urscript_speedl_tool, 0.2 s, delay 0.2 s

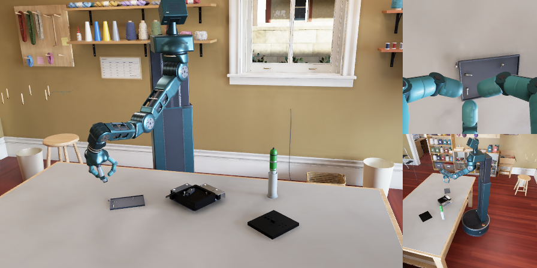R -430 676 1511, 22 96 19, 92 -15 -35, 20, tips 0 -18 136, 16 9 136, -16 9 136. Base. Camera 1548, -1 30 95, 100 3 0

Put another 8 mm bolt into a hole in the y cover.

speedl(in_tool([-0.032, -0.019, 0.126, 0.00, 0.00, 0.00]), a=5)
rq_move(220)
set_thumb([0.000, 0.000, 0.000])
set_index([0.000, 0.000, 0.000])
set_middle([0.000, 0.000, 0.000])
set_base([0.000, 0.000, 0.00])
